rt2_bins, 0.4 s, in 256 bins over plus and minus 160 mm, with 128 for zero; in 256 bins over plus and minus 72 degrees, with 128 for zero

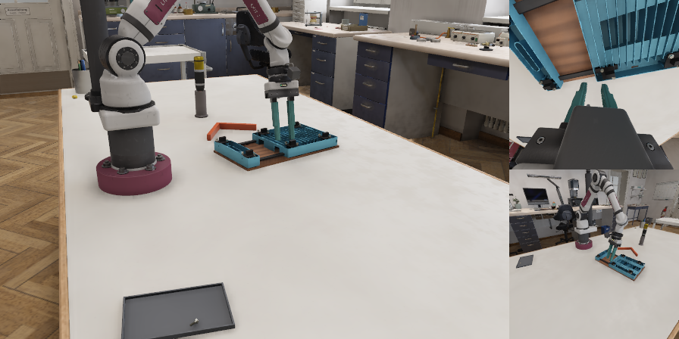R 386 -8 829, -2 -26 -96, 99 -12 1, 27. Camera -107 -1009 1186, 35 86 -38, 93 -38 0

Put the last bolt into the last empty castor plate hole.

0 84 65 128 115 130 112 169
